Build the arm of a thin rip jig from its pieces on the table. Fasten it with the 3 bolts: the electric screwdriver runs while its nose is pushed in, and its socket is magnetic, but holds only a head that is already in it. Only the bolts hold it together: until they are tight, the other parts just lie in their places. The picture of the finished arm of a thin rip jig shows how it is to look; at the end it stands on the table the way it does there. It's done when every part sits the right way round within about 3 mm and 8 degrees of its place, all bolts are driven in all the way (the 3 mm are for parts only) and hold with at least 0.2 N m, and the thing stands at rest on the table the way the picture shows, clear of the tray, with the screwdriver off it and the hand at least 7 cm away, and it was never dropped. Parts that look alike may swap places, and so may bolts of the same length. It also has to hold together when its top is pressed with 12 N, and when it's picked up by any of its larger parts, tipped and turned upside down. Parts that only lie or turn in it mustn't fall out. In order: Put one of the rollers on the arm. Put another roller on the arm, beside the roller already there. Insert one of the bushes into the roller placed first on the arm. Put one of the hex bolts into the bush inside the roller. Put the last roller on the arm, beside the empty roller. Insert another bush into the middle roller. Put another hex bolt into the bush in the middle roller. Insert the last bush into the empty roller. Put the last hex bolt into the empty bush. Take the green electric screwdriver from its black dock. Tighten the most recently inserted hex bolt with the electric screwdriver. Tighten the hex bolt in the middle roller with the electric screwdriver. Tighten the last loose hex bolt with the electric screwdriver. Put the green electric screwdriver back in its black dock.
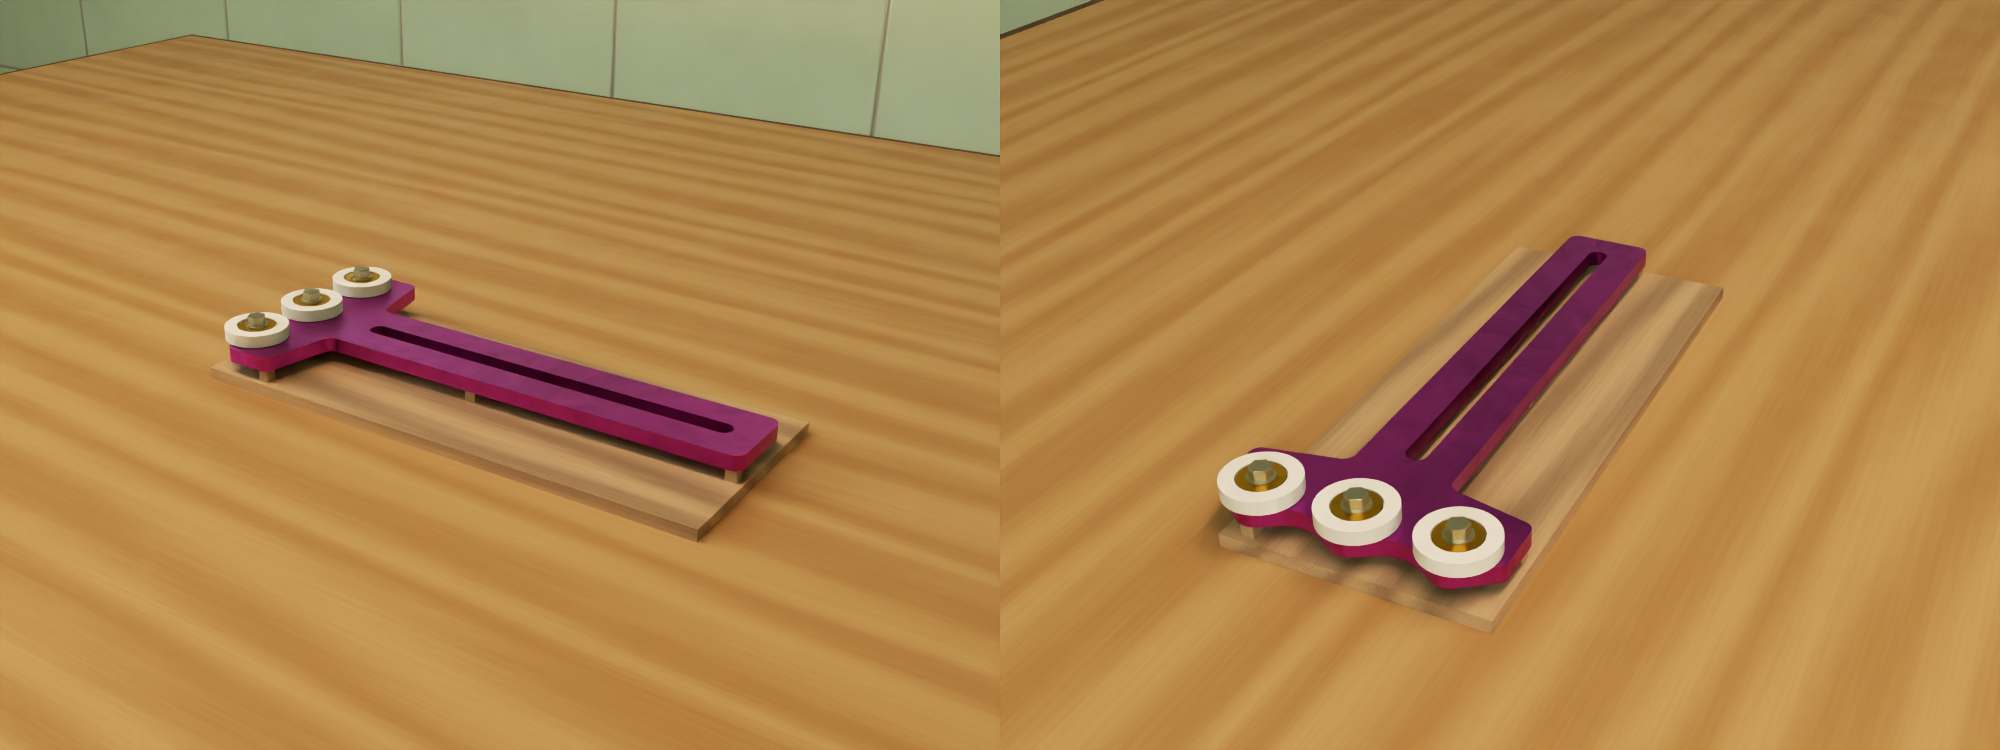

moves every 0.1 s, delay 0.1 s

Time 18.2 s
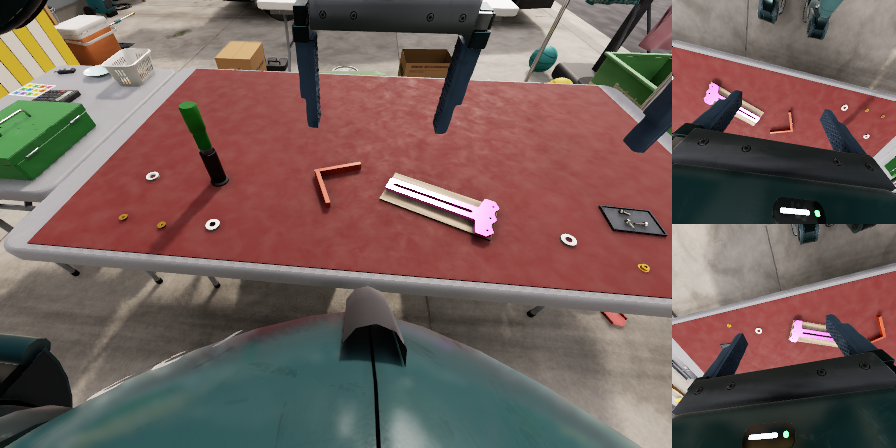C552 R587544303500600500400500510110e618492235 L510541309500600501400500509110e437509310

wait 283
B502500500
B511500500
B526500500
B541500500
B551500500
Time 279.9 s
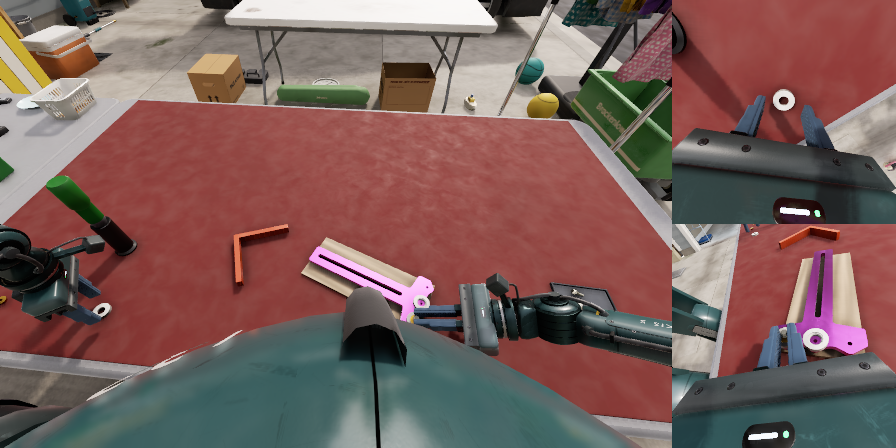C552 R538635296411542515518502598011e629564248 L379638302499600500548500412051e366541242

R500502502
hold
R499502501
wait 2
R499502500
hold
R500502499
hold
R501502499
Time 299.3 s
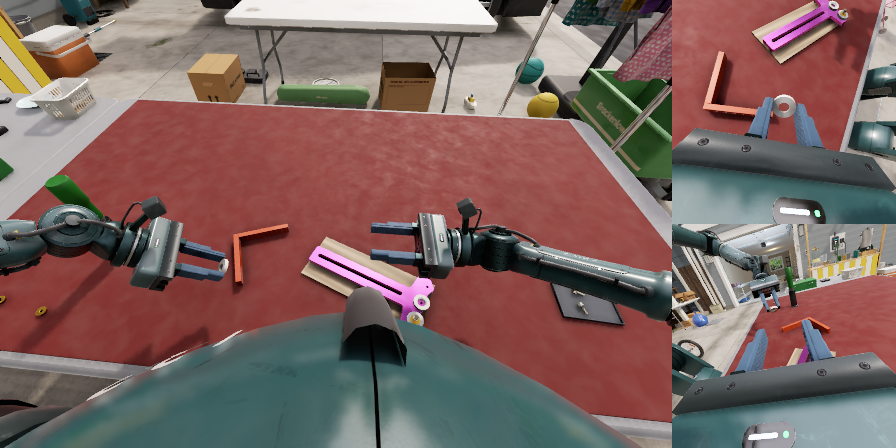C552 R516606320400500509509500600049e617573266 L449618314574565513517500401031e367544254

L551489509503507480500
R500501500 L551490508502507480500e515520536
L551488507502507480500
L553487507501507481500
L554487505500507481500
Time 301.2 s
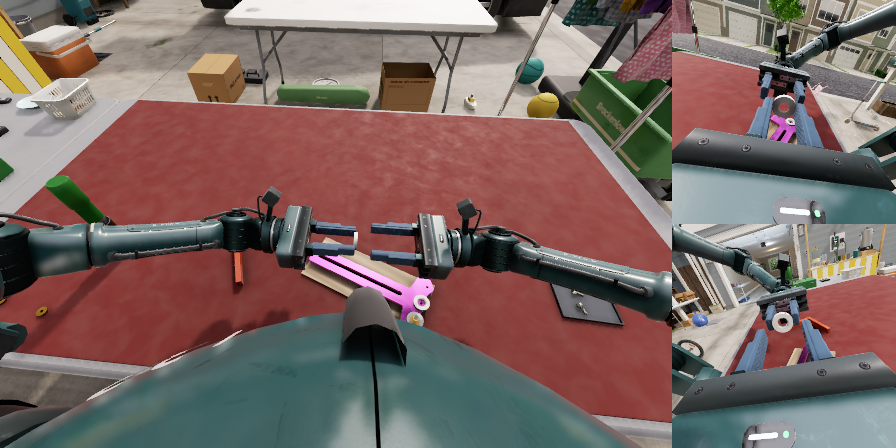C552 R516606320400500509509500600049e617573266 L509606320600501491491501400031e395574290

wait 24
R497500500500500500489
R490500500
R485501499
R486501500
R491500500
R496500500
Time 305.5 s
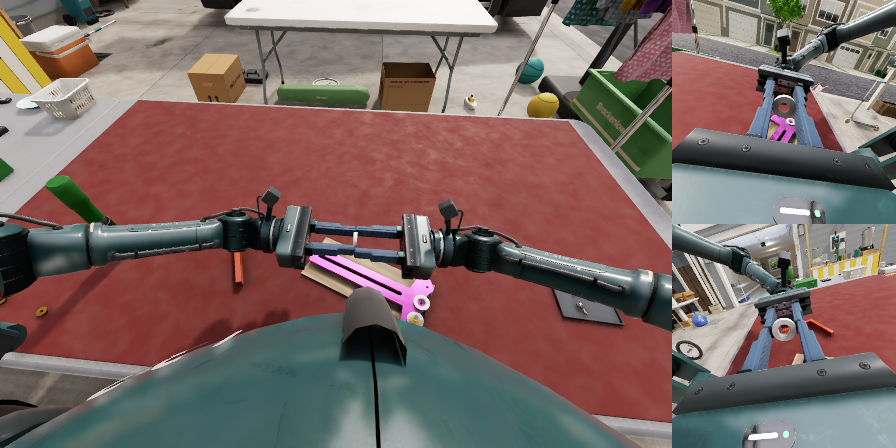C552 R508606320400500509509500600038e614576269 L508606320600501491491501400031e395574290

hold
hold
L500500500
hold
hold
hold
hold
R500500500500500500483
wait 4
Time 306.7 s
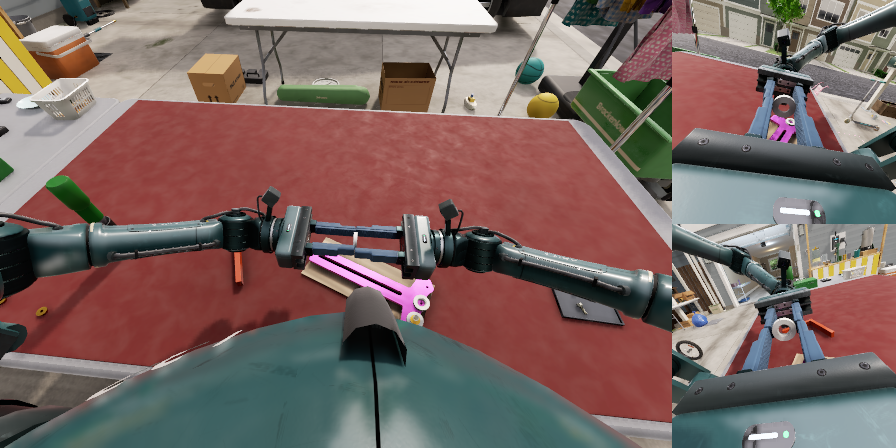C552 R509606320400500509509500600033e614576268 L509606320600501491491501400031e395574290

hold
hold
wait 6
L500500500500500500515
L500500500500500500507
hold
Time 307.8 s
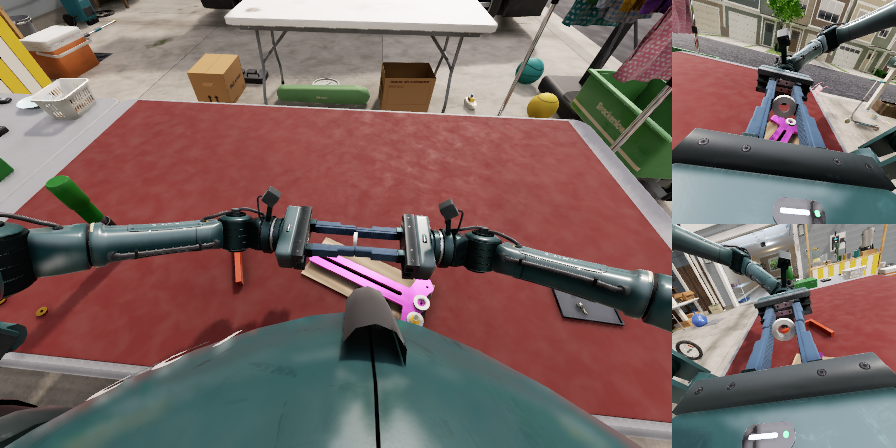C552 R509606320400500509509500600031e614576268 L509606320600501491491501400040e395574290

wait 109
R501500500 L499500500
R507500499500500498500 L491500501
R514502498500499496500 L481501501
R517506496499495489500 L469503500500500503500
R517511495499492481500 L459504499501500506500
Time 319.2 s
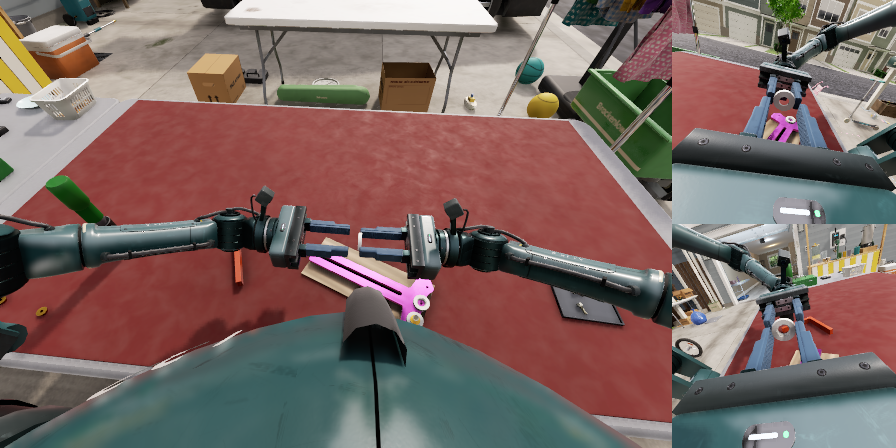C552 R512607320400503508508500600031e615574268 L505606321600501491491501400038e393573289

R518514494500490475500 L452506497501501510500
R520516494500489473500 L450509494501501513500e475470483
R520515495501489472500 L450510494501501515500
R520515494503489472500 L449509493502501516500
R521515494504490472500e491457519 L449509493502502516500
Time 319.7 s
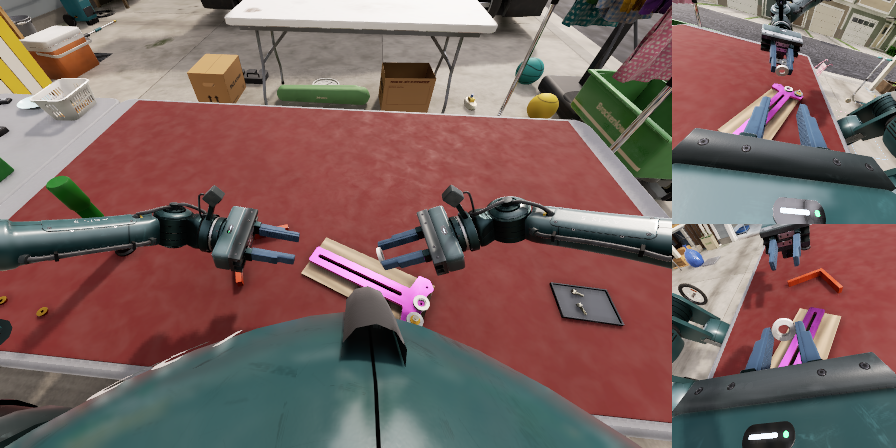C552 R522614317411545491490500600031e618554275 L479610318597521490490500400038e380560279

R522515496505490473500 L449508493502502516500e484478476
R523514497506489473500e484463517 L448509493501501517500
R523513496507489473500e486474513 L446510493502501517500e488482476
R524513496508489473500e489484509 L446511493502501517500
R524510498509489473500e489488509 L446509494502501517500
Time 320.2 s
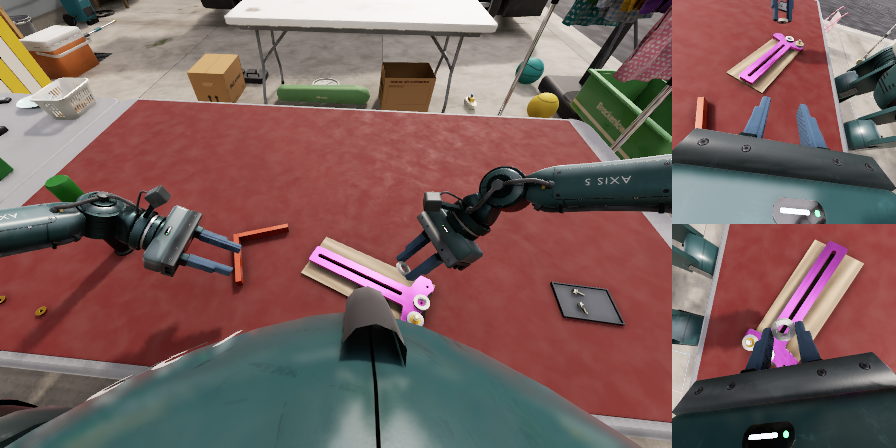C552 R534622314447584484471500596031e612534283 L451615314586550490488500401038e371548265

R522511498509490475500e490495509 L446510492502502516500
R521510500510491477500e491498508 L445510492502502516500e494493478
R519511500510492480500e492502507 L446511493502501517500
R515509500508493484500e494506505 L448511494502501517500
R509509501505495491500 L447509495502501516500
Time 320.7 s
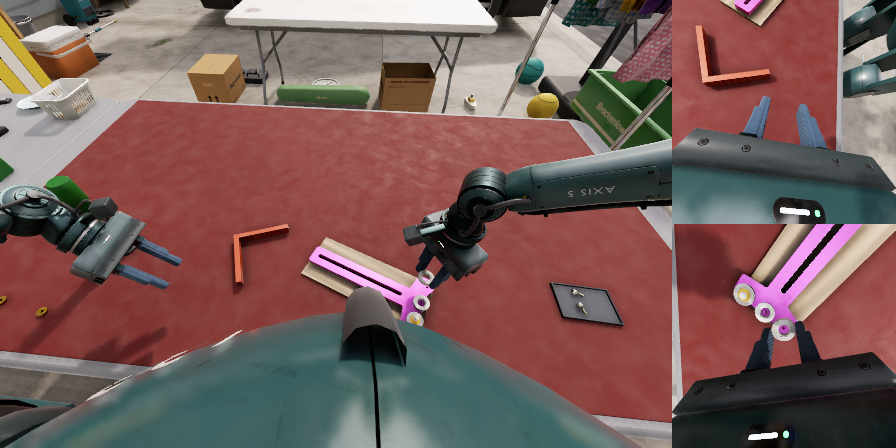C552 R546628313491599495454500589031e607532288 L421620310567574491486500401038e367543252

R504511501502498496500e499512502 L446508494502501516500
R501508500 L445508493502501516500
R500504500 L445509493502501517500
L444509493503501517500
L444508492503501516500
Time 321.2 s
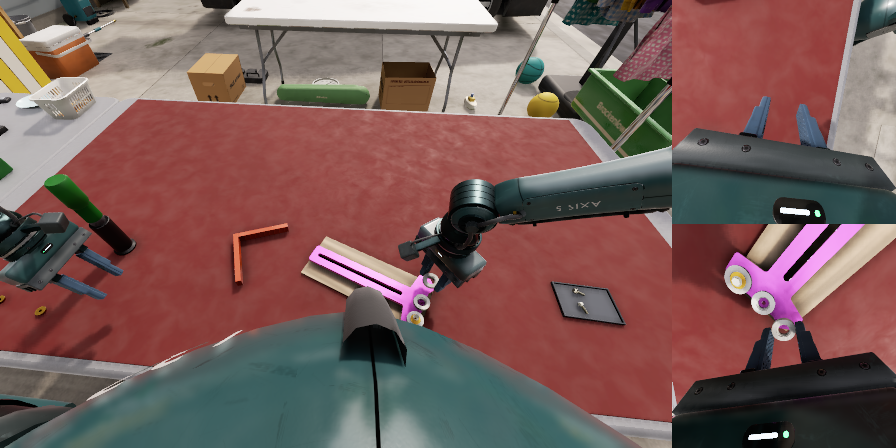C552 R548631314500600500450500587031e606535289 L391624307541591493485499401038e366541243

L444507492502501516500
L445507494502501517500
L446508494503501517500
L450509494503501515500
L461513495502501512500
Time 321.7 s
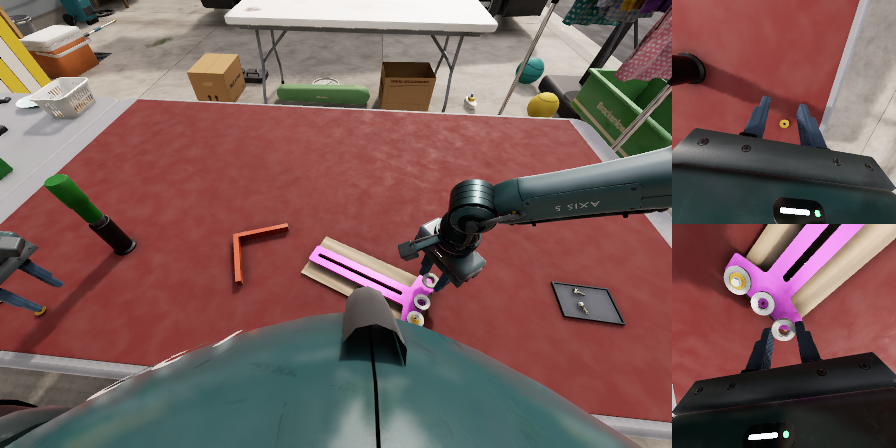C552 R548631314500600500450500587031e606535289 L361628303512599497483499401038e366539239

L475518497501500508500
L489519499
L498516500
L501509500
hold
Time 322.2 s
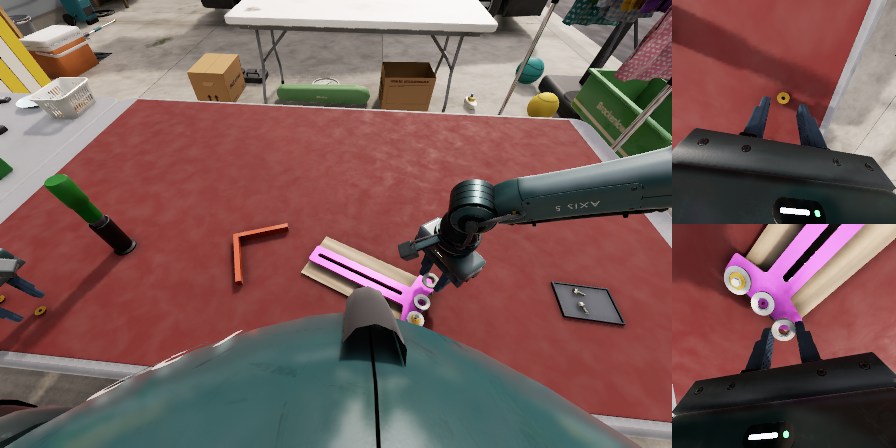C552 R548631314500600500450500587031e606535289 L349637301499600499482499402038e366540242

L500500500
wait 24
R500504500
R501510500e501510500
R501513499
R501512500e503514498
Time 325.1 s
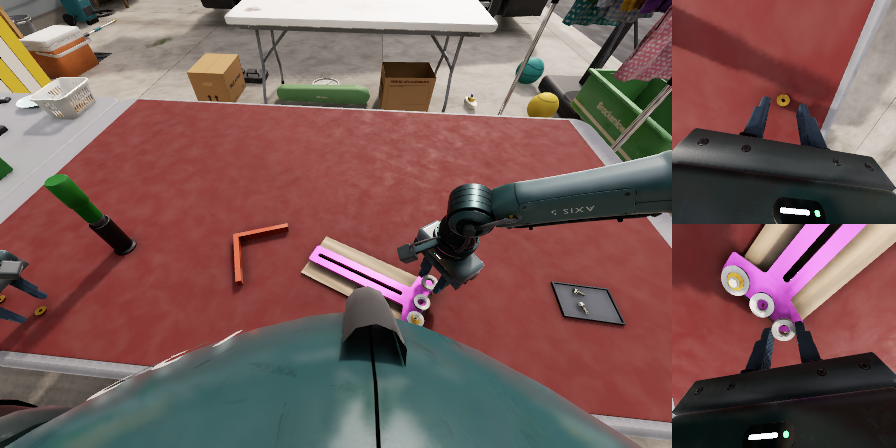C552 R548634314500600500450501587031e606537289 L349637301499600499482499402038e366540242

R500508501 Le500500499
R500505500e501506499
hold
R500502500500500500514
R500501500500500500509
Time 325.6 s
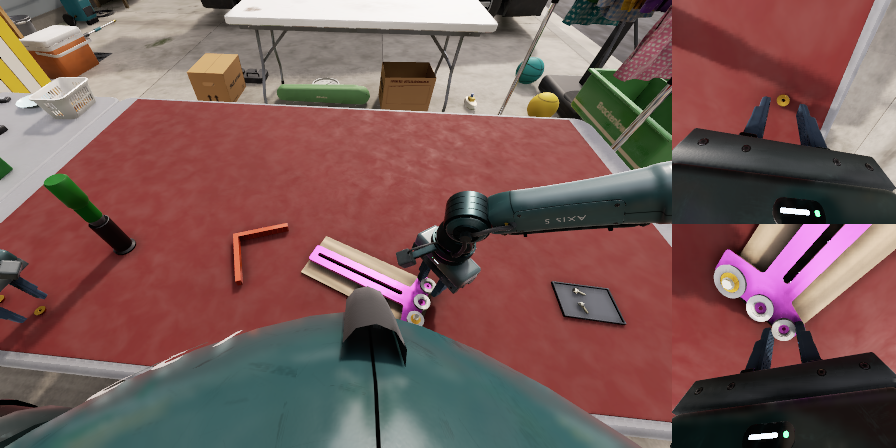C552 R548637314500600500450500587031e606541289 L349637301499600499482499402038e366540242

hold
hold
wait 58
L500502500500500500491
L501508501
L502512501
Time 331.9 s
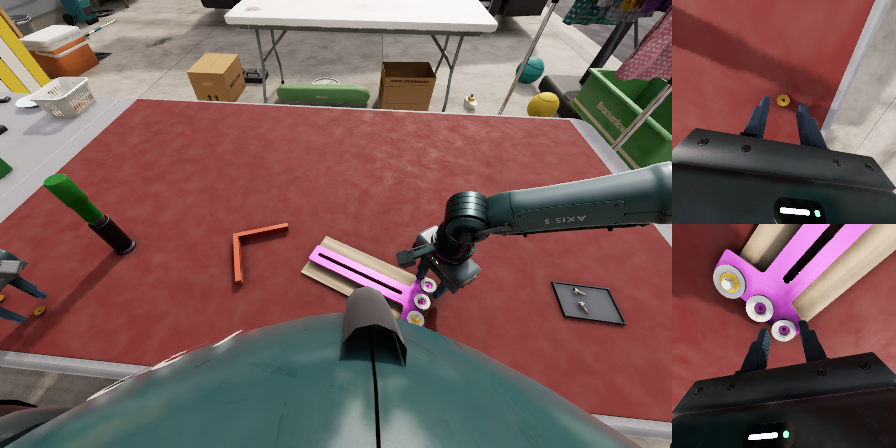C552 R548637314500600500450500587040e606541289 L349637301499600499482499402034e366540242

L501512500
L500509500
L500506500
L500503500
hold
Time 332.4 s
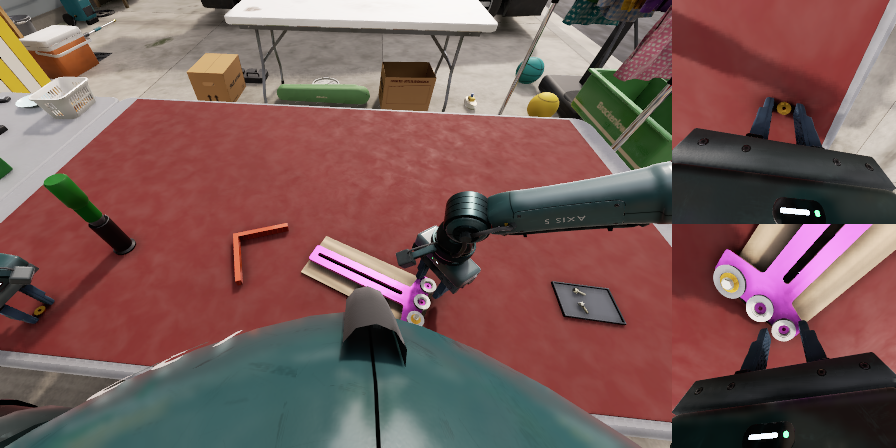C552 R548637314500600500450500587040e606541289 L349642301499600499482499402029e366541245

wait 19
L500500500
L500497500
hold
hold
hold
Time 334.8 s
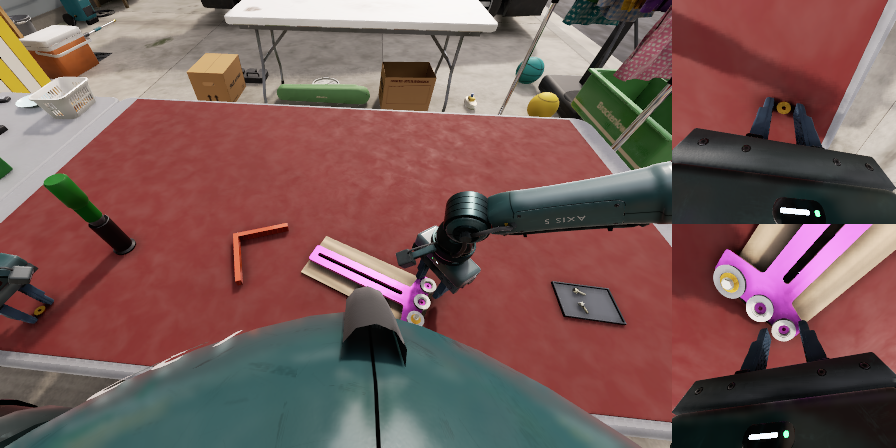C552 R548637314500600500450500587040e606541289 L349642301499600499482499402029e366541245

hold
L500499500
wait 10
L500500500500500500480
hold
hold
hold
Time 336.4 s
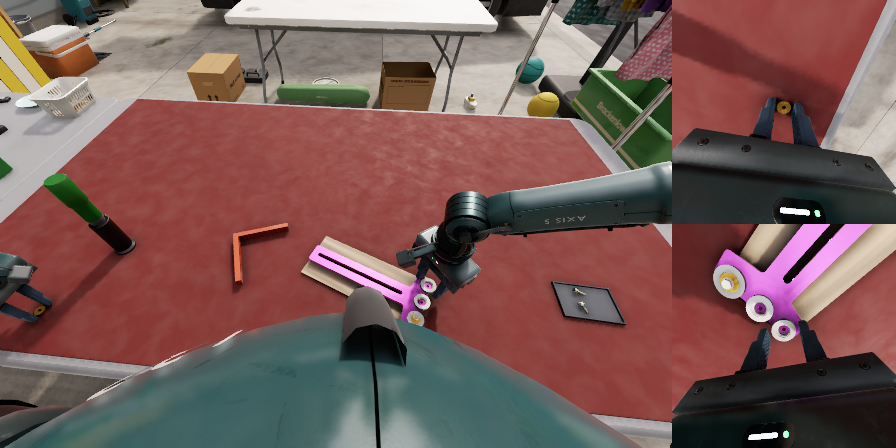C552 R548637314500600500450500587040e606541289 L349641301499600499482499402019e366541245

hold
hold
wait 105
R500493500 L499493500
R501484500501501500490 L499484501
R512481500501508499500 L506475500
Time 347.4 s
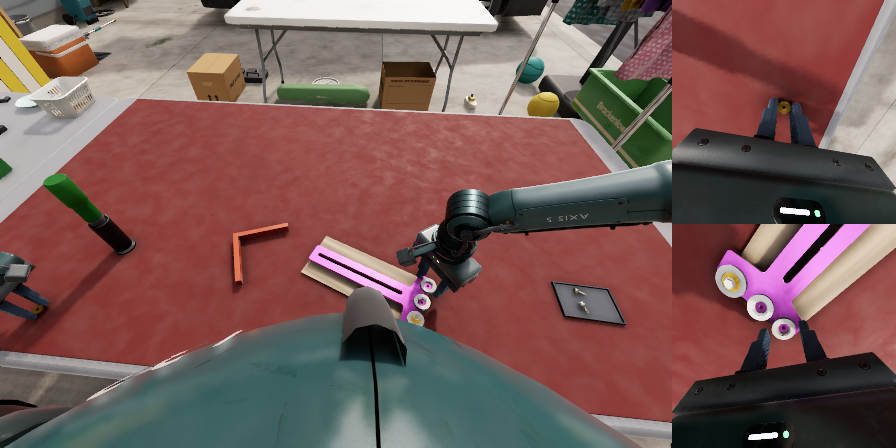C552 R548635314500600500450500587040e607541288 L349639301499600499482499402018e366541244

R529484499501518498500 L517470500
R541490497501526497500 L532476500
R546496496501530496500 L545487501
R549500496500532495500e525506470 L551495501
R550501495500532495500 L552499500e500502500
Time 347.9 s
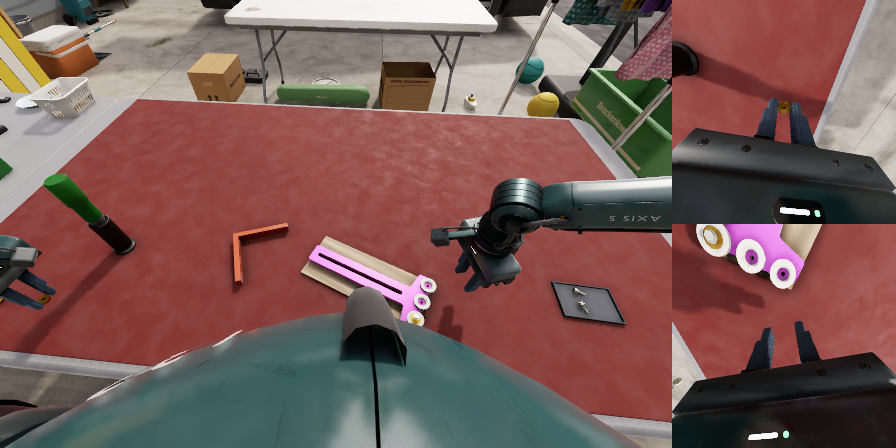C552 R567629313506600501490500599030e617537278 L365628302499600500482499402018e366537237

R551501495499532495500 L552500500
R550499495499532495500e515499475 L552499500
R549498495499532495500 L552499501e500504513
R549501494498532496500e510499479 L553501501
R548501494497531496500 L552500501
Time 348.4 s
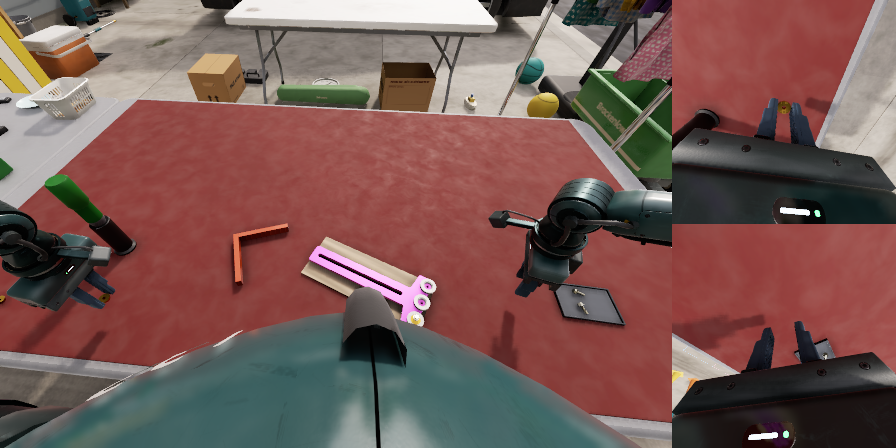C552 R594629310512599493549500587030e627539262 L393628302499600500482499402018e366538241

R547499495497531496500 L551498501
R546500494497531497500 L552499499
R545498494497530497500 L553499499
R538503494497526498500 L553499500
R529510495497520498500 L552499501e513515541
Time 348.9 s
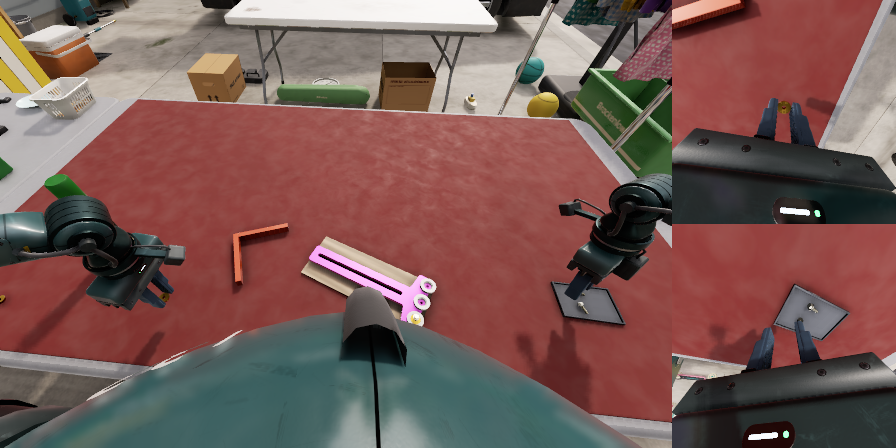C552 R619629307510598480589500546030e631540253 L422628303500600500482500402018e368545255

R517514498498512499500 L551499501
R507515500 L552498501
R501510500e499508501 L551499501
R500504500 L552499501e531516546
L552499501
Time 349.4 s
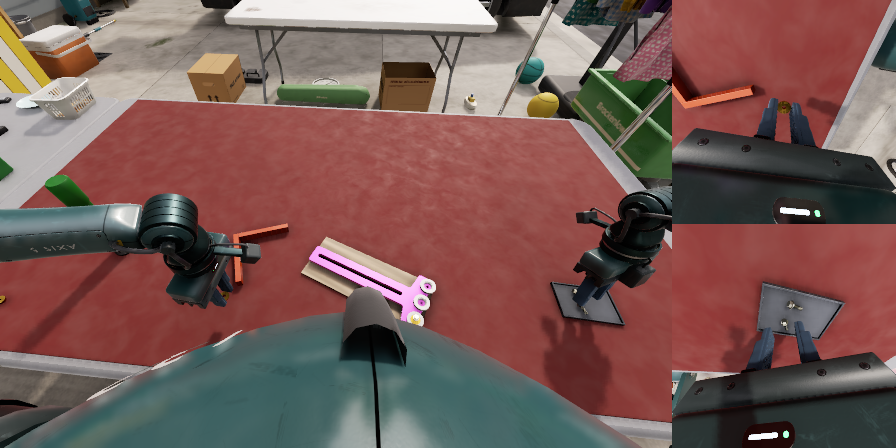C552 R626635305508597477595500532030e631543254 L450627303500600500483500402018e378555278

L553499500
L553499500
L552499500
L552499500
L552499500
